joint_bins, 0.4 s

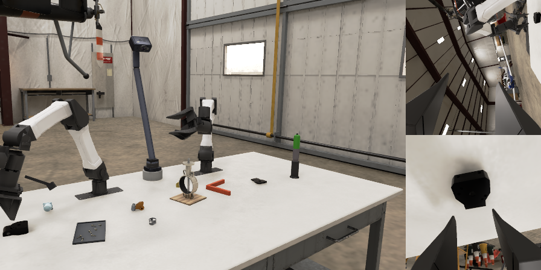R joints -61 24 88 52 100 36, 256 -662 63, -2 -33 -95, 99 -13 2, 58. L joints 44 -30 151 -48 49 70, 181 -12 296, 7 -97 22, 53 -15 -83, 75. Camera 1438 -815 511, -77 61 -17, 62 79 2

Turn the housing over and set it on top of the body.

122 135 125 122 124 128 197 128 128 128 128 128 128 255
